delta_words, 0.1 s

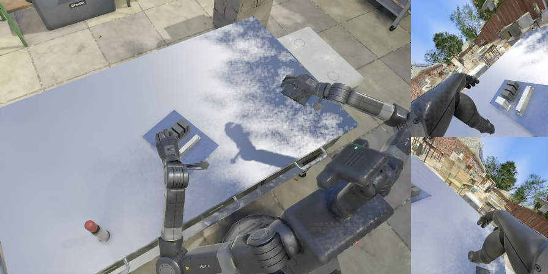R 417 988 812, -30 91 30, -64 -42 64, 66, tips 15 6 124, 24 87 125, 6 87 125, -10 41 66, -21 40 59. L -89 986 516, -12 91 40, 23 42 -88, 96, tips 15 12 123, 21 -106 124, 4 -106 125, -13 -107 122, -28 -104 102. Base. Camera 1244, 4 87 50, 100 -4 0

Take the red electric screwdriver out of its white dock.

R right 0 close 1t500500500i500499500m500499500r500500499l500500500 L left 28 up 9 near 22 tipnear 2 cw 2 tipleft 9t500500500i500500500m500500500r500500500l500500500 B500500500
